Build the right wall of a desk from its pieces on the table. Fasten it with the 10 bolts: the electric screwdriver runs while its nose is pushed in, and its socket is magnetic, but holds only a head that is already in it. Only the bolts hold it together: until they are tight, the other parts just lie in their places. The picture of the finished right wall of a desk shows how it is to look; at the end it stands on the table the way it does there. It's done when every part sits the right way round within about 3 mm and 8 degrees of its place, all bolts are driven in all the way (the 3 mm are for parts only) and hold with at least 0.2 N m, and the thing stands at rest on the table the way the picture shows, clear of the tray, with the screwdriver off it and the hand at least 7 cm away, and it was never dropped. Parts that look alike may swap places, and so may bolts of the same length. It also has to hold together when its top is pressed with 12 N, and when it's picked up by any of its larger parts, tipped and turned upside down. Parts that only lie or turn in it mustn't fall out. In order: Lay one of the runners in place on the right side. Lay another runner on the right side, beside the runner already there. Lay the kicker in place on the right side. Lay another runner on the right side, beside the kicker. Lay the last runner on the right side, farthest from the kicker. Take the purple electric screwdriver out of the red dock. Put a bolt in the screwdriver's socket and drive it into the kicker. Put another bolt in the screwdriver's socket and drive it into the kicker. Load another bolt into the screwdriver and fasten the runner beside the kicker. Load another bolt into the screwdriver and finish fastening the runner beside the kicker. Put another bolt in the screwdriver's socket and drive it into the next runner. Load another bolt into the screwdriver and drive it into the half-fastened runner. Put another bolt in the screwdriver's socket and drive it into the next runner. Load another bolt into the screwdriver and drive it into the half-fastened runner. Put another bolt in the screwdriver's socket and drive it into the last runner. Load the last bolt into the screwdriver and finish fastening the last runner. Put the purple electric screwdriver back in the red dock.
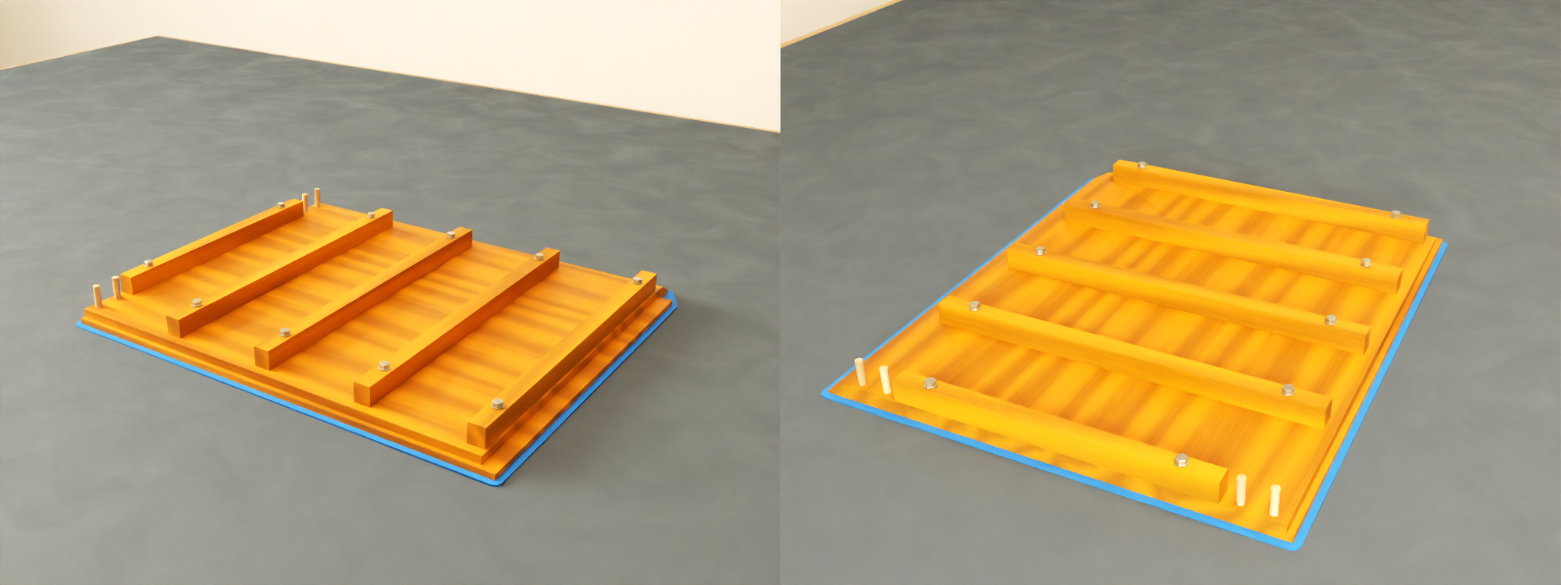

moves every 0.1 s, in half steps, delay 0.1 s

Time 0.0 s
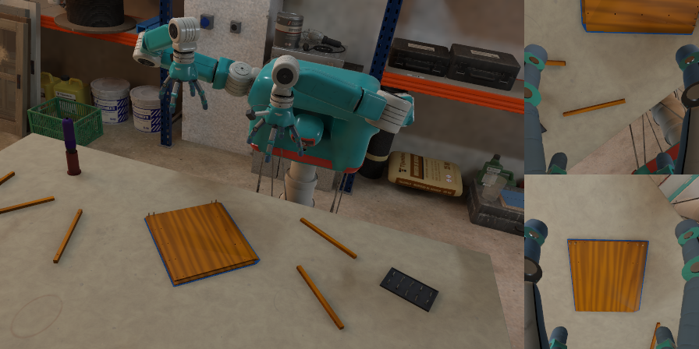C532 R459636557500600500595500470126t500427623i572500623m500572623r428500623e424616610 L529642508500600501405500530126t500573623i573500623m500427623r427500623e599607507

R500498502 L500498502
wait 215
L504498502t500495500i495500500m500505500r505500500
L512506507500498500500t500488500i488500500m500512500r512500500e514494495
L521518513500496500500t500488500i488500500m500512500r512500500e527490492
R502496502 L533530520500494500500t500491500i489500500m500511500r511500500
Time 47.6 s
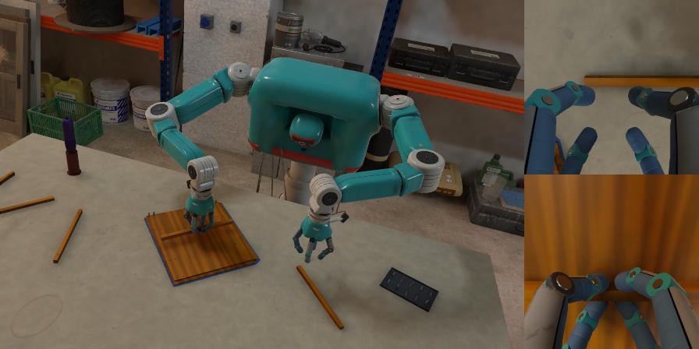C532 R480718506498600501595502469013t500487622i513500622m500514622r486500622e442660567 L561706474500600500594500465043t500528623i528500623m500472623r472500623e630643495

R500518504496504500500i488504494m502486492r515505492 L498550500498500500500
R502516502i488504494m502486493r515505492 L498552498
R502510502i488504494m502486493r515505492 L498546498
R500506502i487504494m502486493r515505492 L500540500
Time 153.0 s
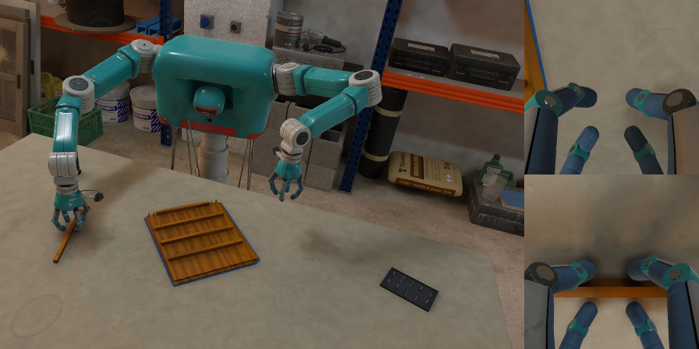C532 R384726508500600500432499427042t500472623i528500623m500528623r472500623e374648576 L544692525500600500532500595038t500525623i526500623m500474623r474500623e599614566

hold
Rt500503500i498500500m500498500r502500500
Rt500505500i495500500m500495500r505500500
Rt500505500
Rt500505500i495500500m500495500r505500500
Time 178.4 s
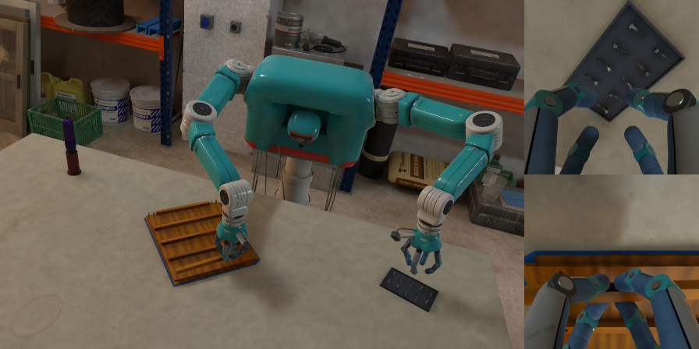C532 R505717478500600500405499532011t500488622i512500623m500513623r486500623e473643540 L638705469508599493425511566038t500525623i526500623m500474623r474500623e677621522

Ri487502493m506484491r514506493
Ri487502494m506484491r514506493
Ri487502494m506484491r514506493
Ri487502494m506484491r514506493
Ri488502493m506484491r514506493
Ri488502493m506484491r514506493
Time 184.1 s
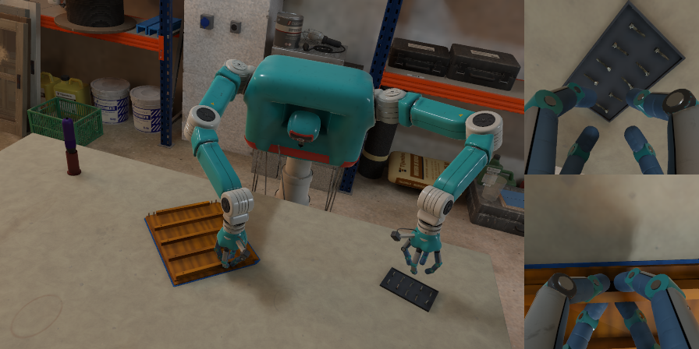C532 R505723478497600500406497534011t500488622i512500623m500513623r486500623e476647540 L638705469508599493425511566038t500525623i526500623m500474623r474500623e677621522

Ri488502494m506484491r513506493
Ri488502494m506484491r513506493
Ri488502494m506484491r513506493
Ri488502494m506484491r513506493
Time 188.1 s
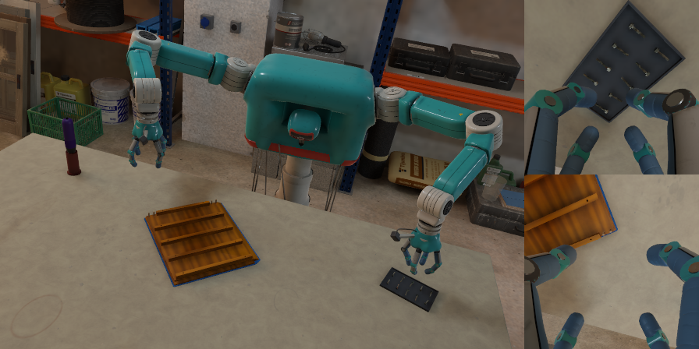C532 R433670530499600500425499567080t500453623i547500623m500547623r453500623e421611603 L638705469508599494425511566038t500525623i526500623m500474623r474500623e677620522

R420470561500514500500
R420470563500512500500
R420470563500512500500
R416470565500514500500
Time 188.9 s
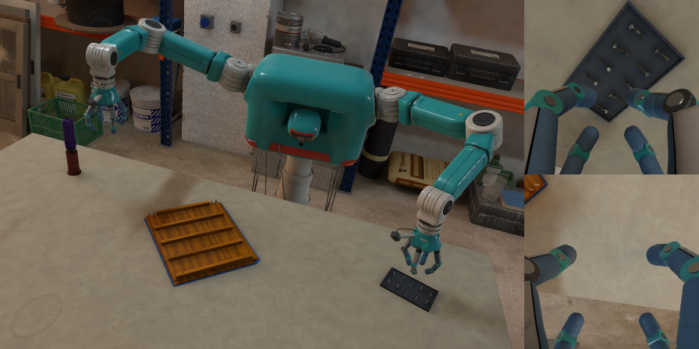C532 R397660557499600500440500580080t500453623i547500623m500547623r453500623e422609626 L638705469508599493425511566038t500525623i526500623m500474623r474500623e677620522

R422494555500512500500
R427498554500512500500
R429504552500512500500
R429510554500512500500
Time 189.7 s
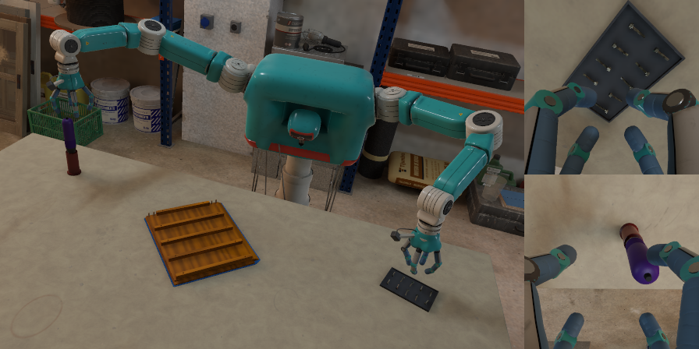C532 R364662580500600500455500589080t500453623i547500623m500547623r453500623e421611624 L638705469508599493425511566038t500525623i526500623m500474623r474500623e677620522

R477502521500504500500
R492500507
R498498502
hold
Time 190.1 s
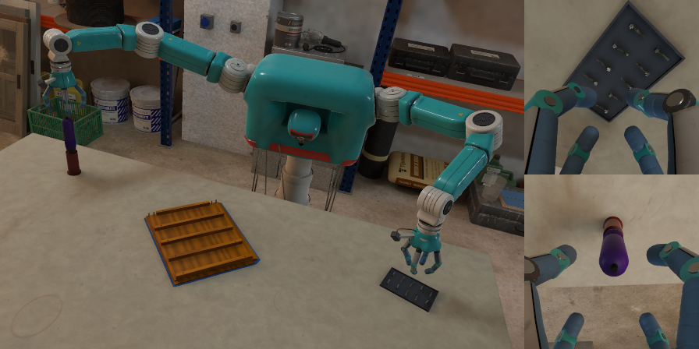C532 R359664584500600500457500590080t500453623i547500623m500547623r453500623e420612623 L638705469508599493425511566038t500525623i526500623m500474623r474500623e677620522

hold
hold
hold
hold
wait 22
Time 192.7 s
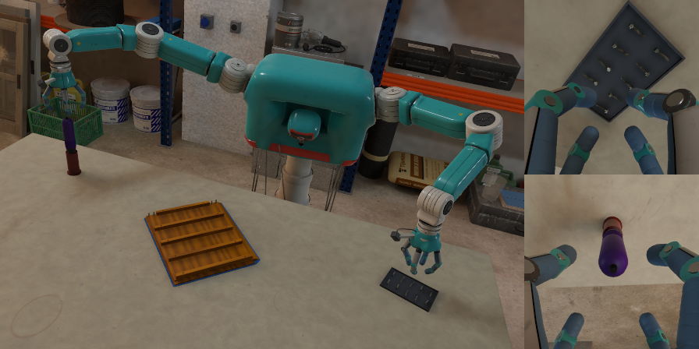C532 R359664584500600500457500590080t500453623i547500623m500547623r453500623e420612623 L638705469508599493425511566038t500525623i526500623m500474623r474500623e677620522

hold
hold
hold
hold
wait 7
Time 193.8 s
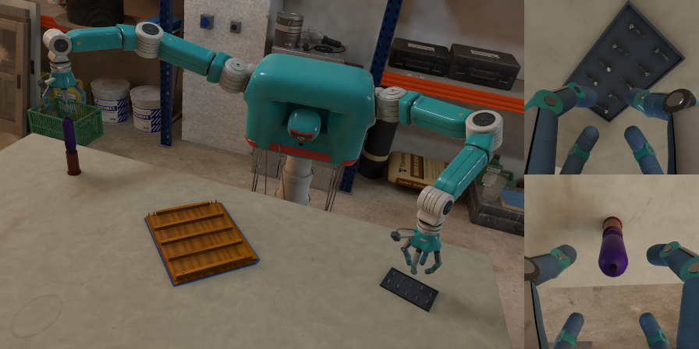C532 R359664584500600500457500590080t500453623i547500623m500547623r453500623e420612623 L638705469508599493425511566038t500525623i526500623m500474623r474500623e677620522

hold
hold
hold
hold
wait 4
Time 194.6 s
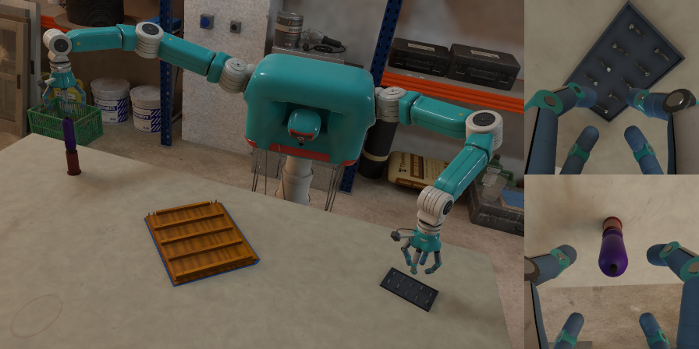C532 R359664584500600500457500590080t500453623i547500623m500547623r453500623e420612623 L638705469508599493425511566038t500525623i526500623m500474623r474500623e677620522

hold
hold
hold
hold
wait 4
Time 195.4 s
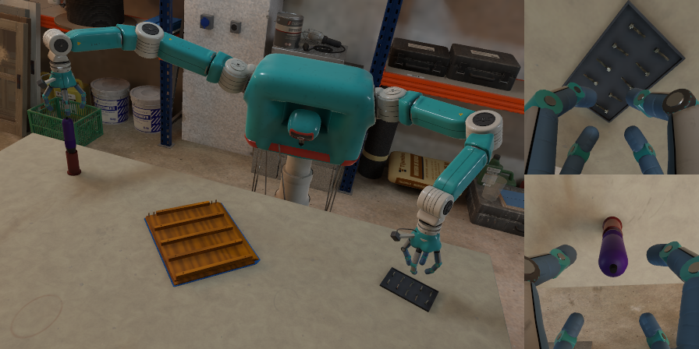C532 R359664584500600500457500590080t500453623i547500623m500547623r453500623e420612623 L638705469508599493425511566038t500525623i526500623m500474623r474500623e677620522

hold
hold
hold
hold
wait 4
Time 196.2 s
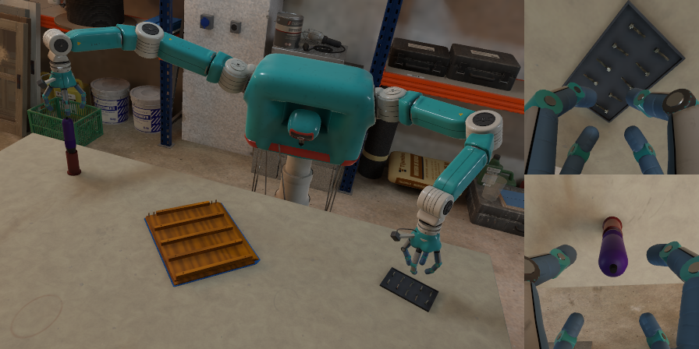C532 R359664584500600500457500590080t500453623i547500623m500547623r453500623e420612623 L638705469508599493425511566038t500525623i526500623m500474623r474500623e677620522

hold
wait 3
Lt500505502i507500502m500495502r493500502
Lt500519504i525500504m500481504r477500504
Lt500531503i546500499m500466503r447500496
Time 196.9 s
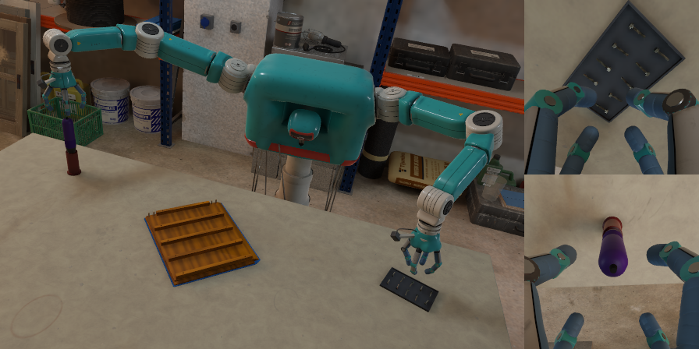C532 R359664584500600500457500590080t500453623i547500623m500547623r453500623e420612623 L638705469508599493425511566043t500529624i529500624m500472624r471500625e677620522

Lt500537499i560500485m500461499r442500486
Lt500529496m500470496r455500482
hold
Li510500492r489500492
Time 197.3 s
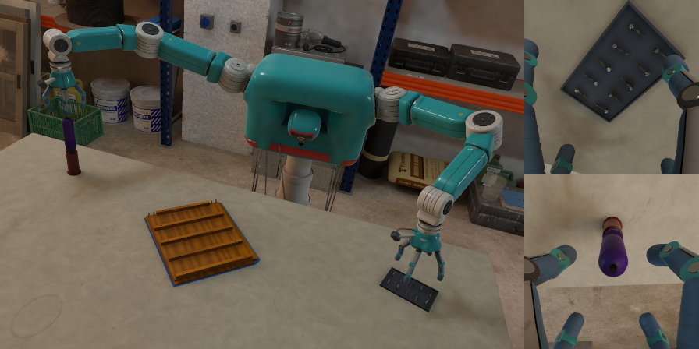C532 R359664584500600500457500590080t500453623i547500623m500547623r453500623e420612623 L638705469508599493425511566124t500569624i589500614m500432625r411500614e677620522

Li505500496
hold
hold
hold
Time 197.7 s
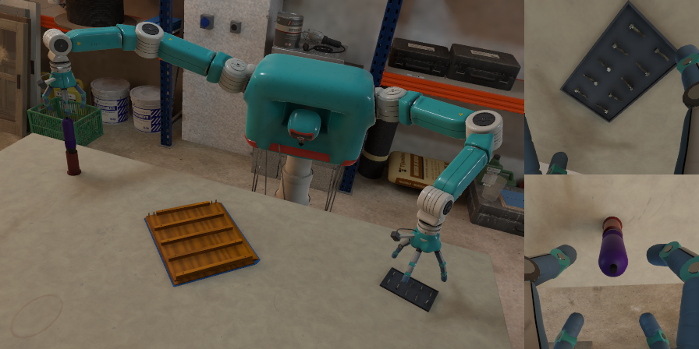C532 R359664584500600500457500590080t500453623i547500623m500547623r453500623e420612623 L638705469508599493425511566126t500573623i596500609m500428623r404500609e677620522

hold
hold
hold
hold
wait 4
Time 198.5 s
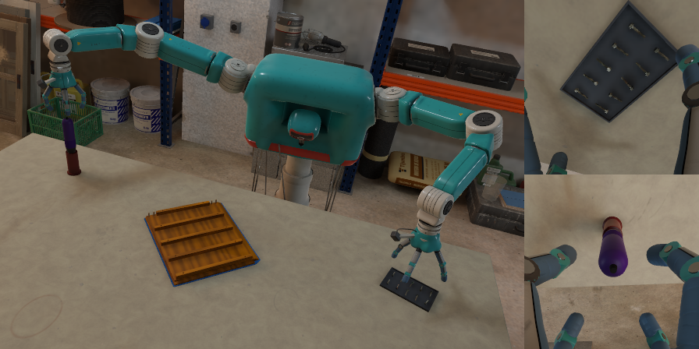C532 R359664584500600500457500590080t500453623i547500623m500547623r453500623e420612623 L638705469508599493425511566126t500573623i596500609m500428623r404500609e677620522

hold
hold
hold
hold
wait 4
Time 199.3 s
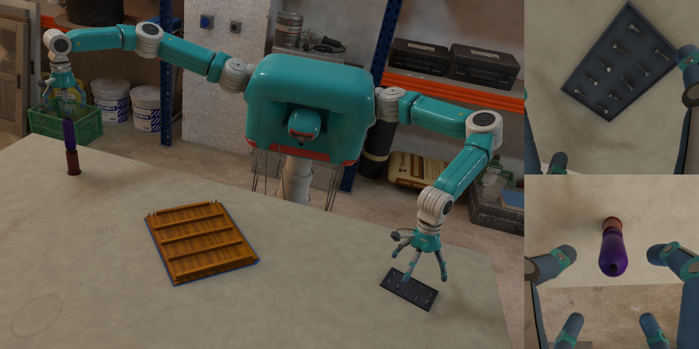C532 R359664584500600500457500590080t500453623i547500623m500547623r453500623e420612623 L638705469508599493425511566126t500573623i596500609m500428623r404500609e677620522

hold
hold
hold
hold
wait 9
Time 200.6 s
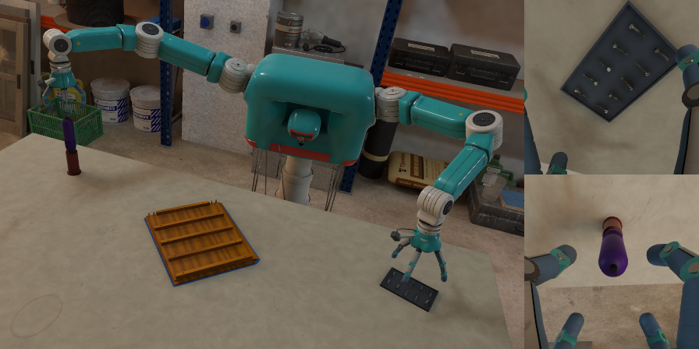C532 R359664584500600500457500590080t500453623i547500623m500547623r453500623e420612623 L638705469508599493425511566126t500573623i596500609m500428623r404500609e677620522

hold
hold
hold
hold
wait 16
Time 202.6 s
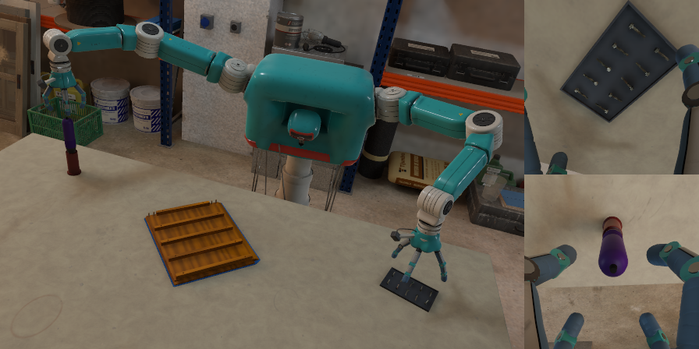C532 R359664584500600500457500590080t500453623i547500623m500547623r453500623e420612623 L638705469508599493425511566126t500573623i596500609m500428623r404500609e677620522

hold
hold
hold
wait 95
R500504502
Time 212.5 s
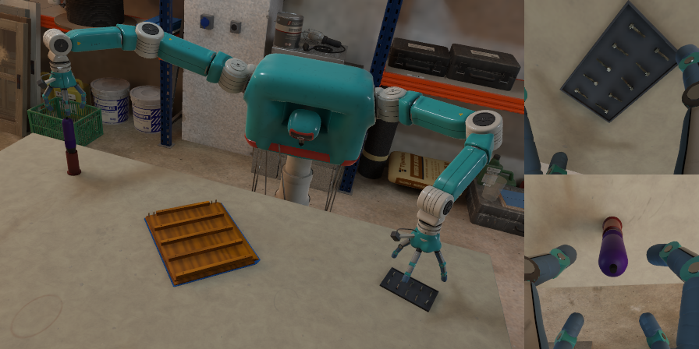C532 R359664584500600500457500590080t500453623i547500623m500547623r453500623e420612623 L638705469508599493425511566126t500573623i596500609m500428623r404500609e677620522

R498512502
R496528502
R496544502t500503500i497500500m500497500r503500500
R500558502t500505500i495500500m500495500r505500500
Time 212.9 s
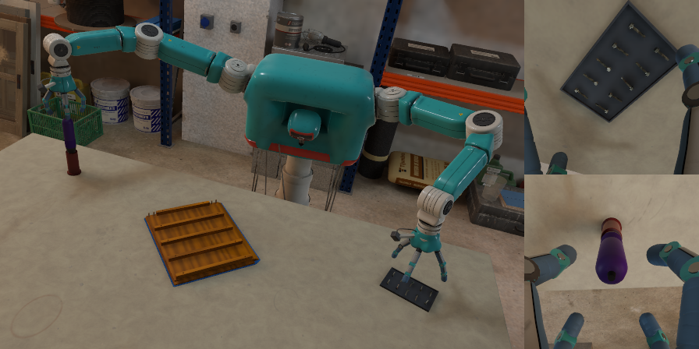C532 R359670584500600501457500590079t500454623i546500623m500546623r454500623e420613622 L638705469508599493425511566126t500573623i596500609m500428623r404500609e677620522

R502562502t500505500i495500500
R502566502t500505500i495500500m500495500r505500500
R502564500t500505500i495500500m500495500r505500500
R500552500t500506500i492500499m500491499r509500499
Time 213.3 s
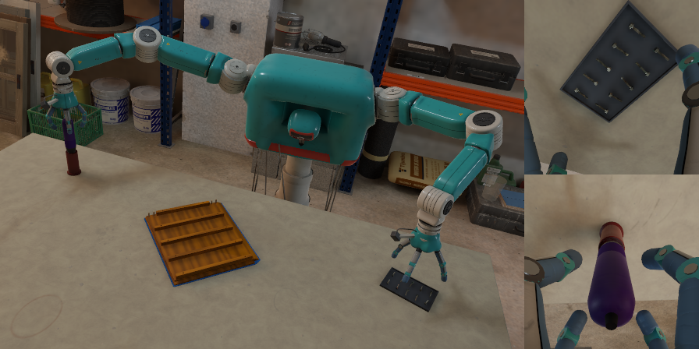C532 R359685584500600500457500590066t500461623i540500623m500540623r460500623e419617621 L638705469508599493425511566126t500573623i596500609m500428623r404500609e677620522

R500536500t500515496i478500494m500478494r522500494
R500522500t500499500i499500500m500499500r501500500
R500514500t500496501i506500501m500506501r494500501
R500508502
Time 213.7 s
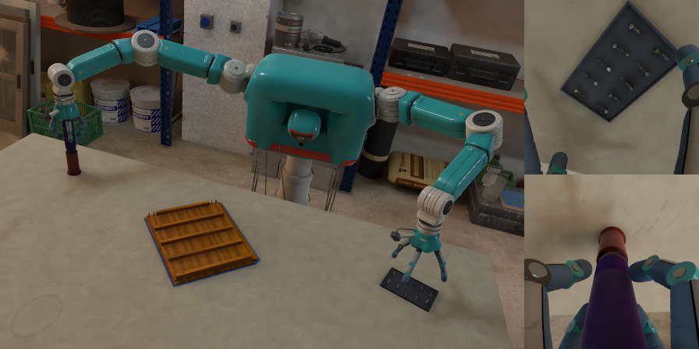C532 R359692583500600500457500590055t500465623i533500622m500533622r467500622e419619620 L638705469508599493425511566126t500573623i596500609m500428623r404500609e677620522

R500504502i505500501
R500500502t500499500
hold
Rt500504500i497500500m500497500r503500500
Rt500505500i495500500m500495500r505500500
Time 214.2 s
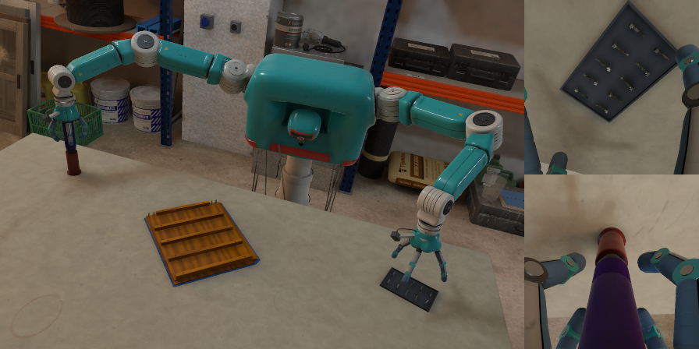C532 R359692584500600500457500590060t500463623i537500623m500537623r463500623e418619620 L638705469508599493425511566126t500573623i596500609m500428623r404500609e677620522

Rt500505500i495500500
Rt500505500i495500500m500495500r505500500
Rt500505500i495500500m500495500r505500500
Rt500505500i495500500r505500500
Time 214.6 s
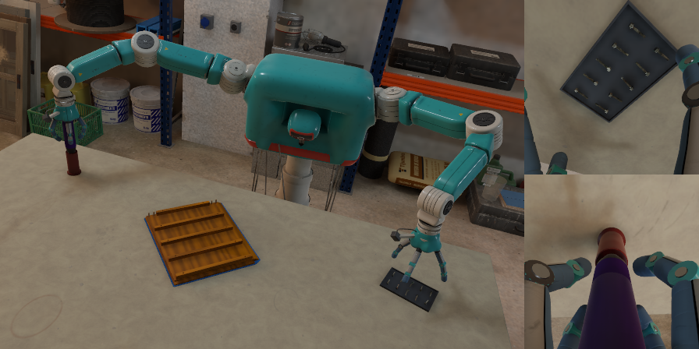C532 R359692584500600500457500590047t500470623i531500623m500531623r469500623e418619620 L638705469508599493425511566126t500573623i596500609m500428623r404500609e677620522

Rt500505500i495500500m500496500r505500500
Rt500505500i495500500m500496500r505500500
Rt500505500i495500500m500496500r505500500
Rt500505500i495500500m500496500r505500500
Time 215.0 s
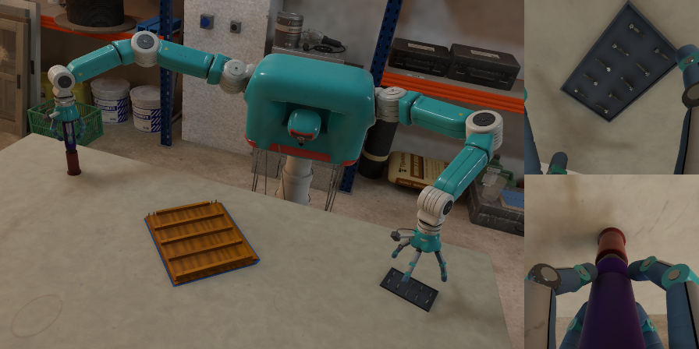C532 R359692584500600500457500590037t500476623i526500623m500527623r475500623e418619620 L638705469508599493425511566126t500573623i596500609m500428623r404500609e677620522

Rt500501500i495500500m500496500r505500500
Ri495500500m500496500r505500500
Ri500500499m500495500r499500500
Rt500506498i493500497m500495498r507500497
Rt500516493i479500490m500481491r521500490
Rt500524487i468500481m500470482r532500481
Rt500526485i465500477m500467478r535500477
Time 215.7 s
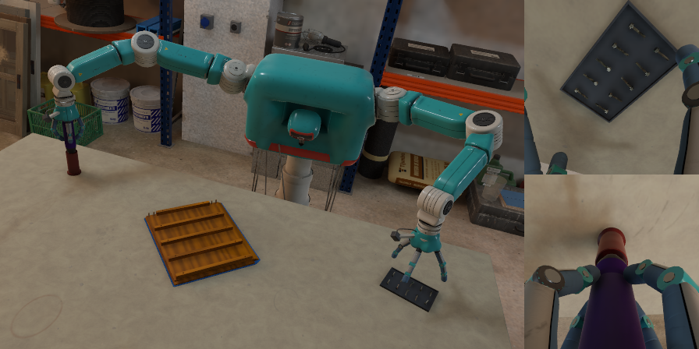C532 R359693583500600500457500590029t500479623i521500623m500522622r479500623e418619620 L638705469508599493425511566126t500573623i596500609m500428623r404500609e677620522

Rt500525485
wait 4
Lt500496500m500503500
L494504504502494502500t500488500m500511500
L488514507504488504500t500488500m500512500
L475530510505480508500t500490500m500510500
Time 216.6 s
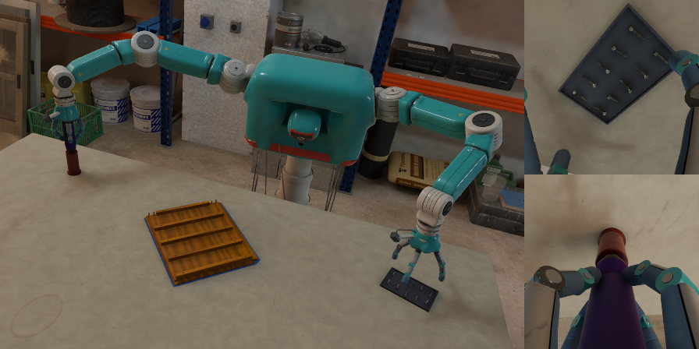C532 R359693583500600500457500590029t500479623i521500623m500522622r479500623e418619620 L637707470507600495423508563111t500562623i596500609m500437624r404500609e676621521

L465544514507472512500t500493500m500510500
L473548512507476510500t500495500m500511500
L483546509504486506500t500495500m500510500
L494534504502494502500t500495500m500510500
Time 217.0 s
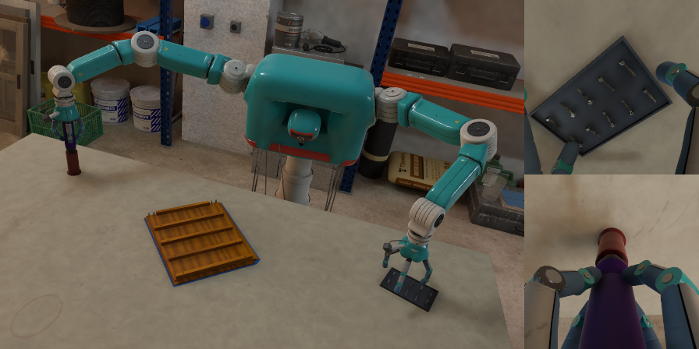C532 R359693583500600500457500590029t500479623i521500623m500522622r479500623e418619620 L631717472500600500413500550092t500554624i596500609m500449624r404500609e673628518

L500520502t500493500m500511497
Lt500492500m500511494
L502500502t500492500m500512490
Lt500493497m500512490
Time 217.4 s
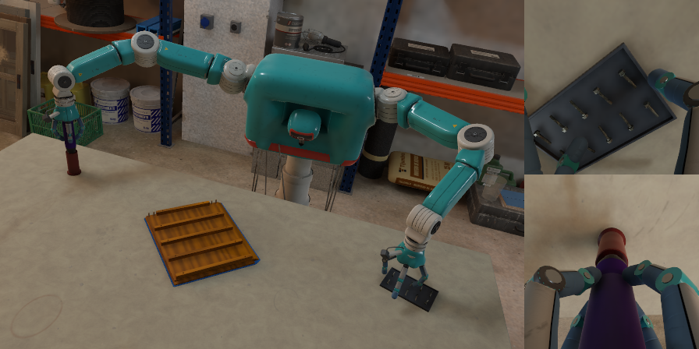C532 R359693583500600500457500590029t500479623i521500623m500522622r479500623e418619620 L631720472500600501413500549068t500545624i596500609m500464618r404500609e673630518

Lt500492495m500511494
Lt500490492m500511497
Lt500488490m500510499
Lt500490493m500513500
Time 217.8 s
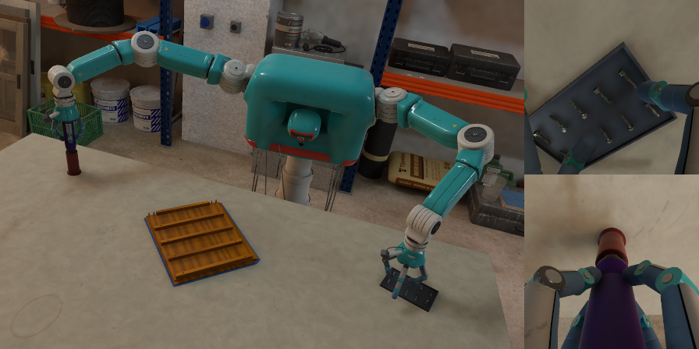C532 R359693583500600500457500590029t500479623i521500623m500522622r479500623e418619620 L631720472500600501413500549042t500533615i596500609m500477612r404500609e673630518

Lt500493496m500512500
Lt500495499m500506500
Lt500495500m500505499
Lt500495500
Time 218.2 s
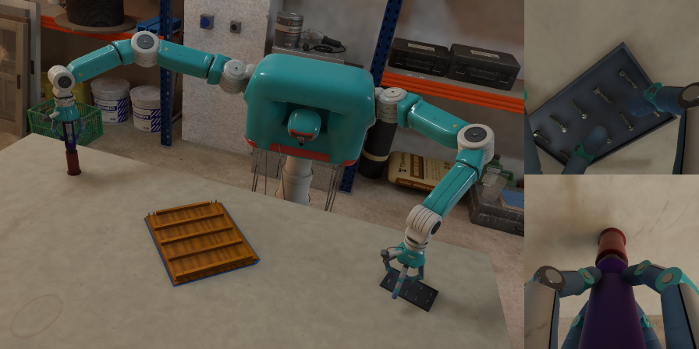C532 R359693583500600500457500590029t500479623i521500623m500522622r479500623e418619620 L631720472500600501413500549024t500524611i596500609m500487612r404500609e673630518

Lt500491500
Lt500496499m500502499
Ri466499478 Lt500497498i499500501m500505497r501500501
Lt500496497i497500503m500508495r505500504
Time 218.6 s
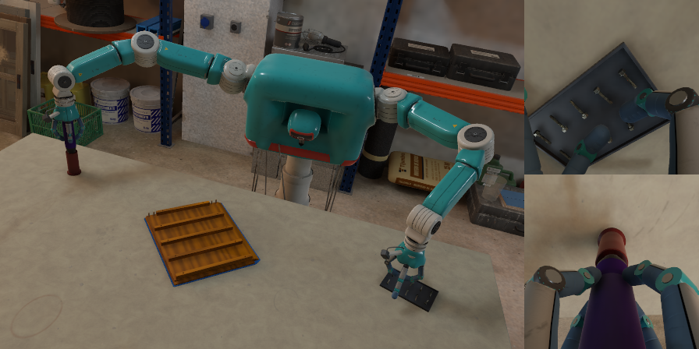C532 R359693583500600500457500590029t500479623i521500623m500522622r479500623e418619620 L631720472500600501413500549014t500518610i596500609m500490610r404500609e673630518

Ri466499478r534499477 Lt500495496i494500505m500510493
Ri466499478r534499477 Lt500495497i494500505m500507495r505500504
Ri466499478r534499477 Lt500497499i494500504m500503498r505500504
Ri466499478r534499477 Lt500498500i495500504r505500504
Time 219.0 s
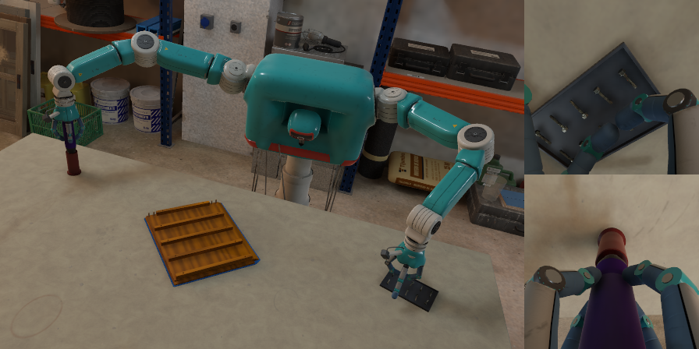C532 R359693583500600500457500590029t500479623i521500623m500522622r479500623e418619620 L631720472500600501413500549000t500512607i589500614m500499604r410500614e673630518

Ri466499478r534499477 Li495500504m500500501r506500504
Ri466499478r534499477 Li494500504m500499501r506500504
Ri466499478r534499477 Lt500500504i509500492m500490506r491500493
Rt500524486i466499478r534499477 L500498500500504500500r490500492
